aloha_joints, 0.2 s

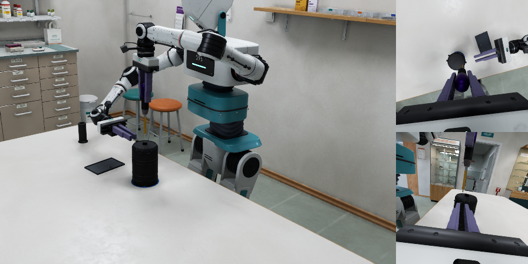R joints 54 42 -85 69 -14 69 -117, 441 -60 158, -17 98 -8, 98 17 0, 13. L joints 114 18 -94 93 -67 92 -105, 423 29 348, 2 -1 -100, 0 -100 1, 35. Torso joints 400. Base. Camera 1179 1447 805, -55 -76 -35, -82 57 4
[1.997, 0.308, -1.643, 1.625, -1.171, 1.600, -1.833, 0.27, 0.943, 0.726, -1.484, 1.203, -0.240, 1.210, -2.049, 0.10, 0.400, 0.000, 0.000, 0.000]

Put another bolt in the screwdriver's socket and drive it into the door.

[1.998, 0.307, -1.642, 1.623, -1.170, 1.602, -1.833, 0.00, 0.943, 0.727, -1.484, 1.203, -0.240, 1.210, -2.049, 0.10, 0.400, 0.000, 0.000, 0.000]
